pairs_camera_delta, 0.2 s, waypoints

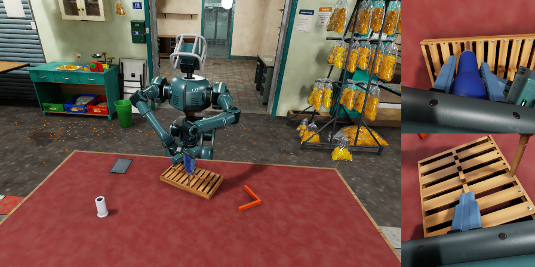R -51 209 1323, 63 76 -14, -59 36 -72, 0. L -57 163 1192, -4 89 45, -72 -34 61, 36. Base. Camera 1625, 3 -88 -47

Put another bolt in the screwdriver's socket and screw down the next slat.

R: position x=+0 y=+0 z=+0 rotation rx=+0.0 ry=-0.1 rz=-0.1 grip=+1 | L: position x=+0 y=-1 z=+0 rotation rx=+0.0 ry=+0.0 rz=+0.1 grip=-36
